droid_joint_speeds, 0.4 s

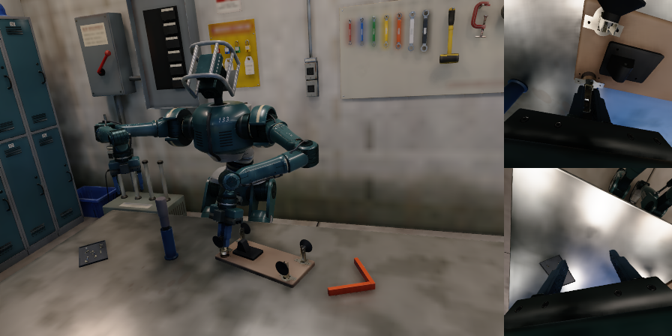R joints 98 54 -90 110 -83 94 -160, 429 -231 183, 0 0 -100, -58 81 0, 78. L joints 77 47 -86 95 -109 71 -147, 545 216 62, 29 -9 -95, 29 96 0, 14. Torso joints 322. Base. Camera 1489 745 677, -87 -37 -32, -36 93 -10

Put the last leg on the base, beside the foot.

[0.00, 0.00, 0.00, 0.00, 0.00, 0.00, 0.00, 0.29, -0.01, 0.00, -0.01, 0.02, -0.05, -0.02, 0.03, 1.00, 0.000, 0.000, 0.000, 0.000]
